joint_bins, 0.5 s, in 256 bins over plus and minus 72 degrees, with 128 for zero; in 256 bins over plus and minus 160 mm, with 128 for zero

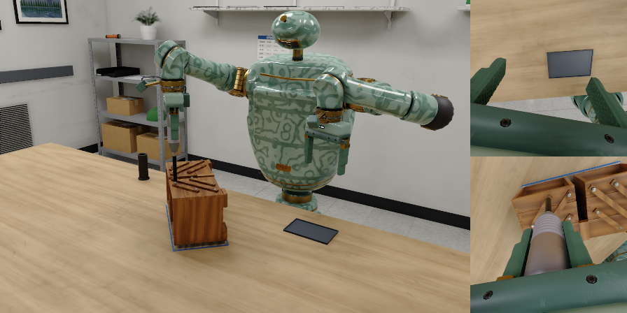R joints 120 21 -103 66 -108 114 52, 590 -149 325, 0 0 -100, -71 -70 0, 34. L joints 100 53 -76 112 142 -130 86, 455 250 272, -1 0 -100, -34 -94 0, 100. Torso joints 287. Base. Camera 1439 567 626, -81 -49 -32, -52 85 2

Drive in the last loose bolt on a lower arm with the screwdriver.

127 128 128 129 128 127 129 57 128 128 128 128 128 128 128 231 128 128 128 128
